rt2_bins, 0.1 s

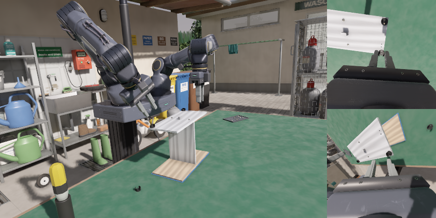R 420 -353 264, -1 56 -83, -30 -79 -53, 32. L 479 -82 254, 0 -5 -100, -12 99 -4, 19. Base. Camera 929 -908 436, -61 76 -23, 79 61 -7

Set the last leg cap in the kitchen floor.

0 130 114 114 112 129 123 181 128 127 122 130 129 129 255 128 128 128
